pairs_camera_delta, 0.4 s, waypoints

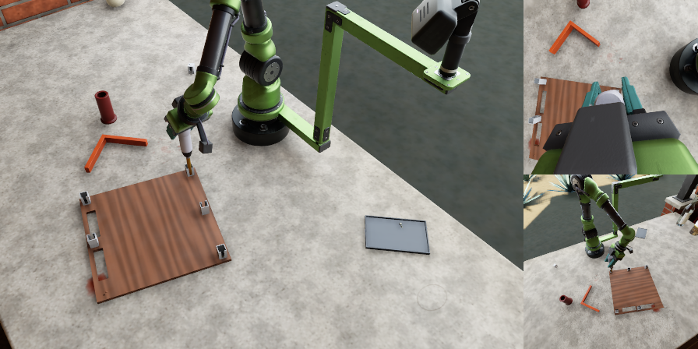R -201 -112 1203, -35 22 91, 78 -46 42, 39. Camera 970, 0 -68 -74

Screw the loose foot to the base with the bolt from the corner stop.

position x=+0 y=+0 z=+0 rotation rx=-0.3 ry=+0.2 rz=+0.3 grip=-39
